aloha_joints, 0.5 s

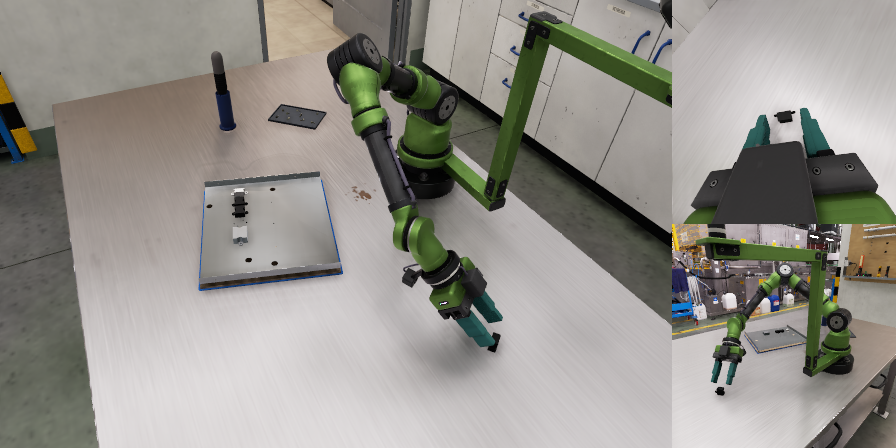R joints -15 53 50 104 6 31 -99, 170 460 47, -42 57 -71, 80 60 0, 45. Camera 634 802 752, -33 -66 -67, -90 44 0
[-0.258, 0.930, 0.877, 1.810, 0.099, 0.538, -1.727, 0.48]

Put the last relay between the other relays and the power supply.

[-0.270, 0.995, 0.857, 1.803, 0.090, 0.491, -1.741, 0.48]
